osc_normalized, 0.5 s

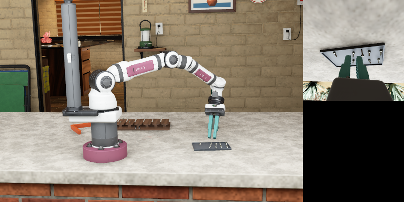R 174 -416 37, -59 13 -80, -21 -98 0, 10. Camera -1460 -347 487, 98 11 -18, 11 -99 -2

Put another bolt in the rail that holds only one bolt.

[-0.052, 0.011, -0.088, 0.002, 0.008, 0.036, 0.75]
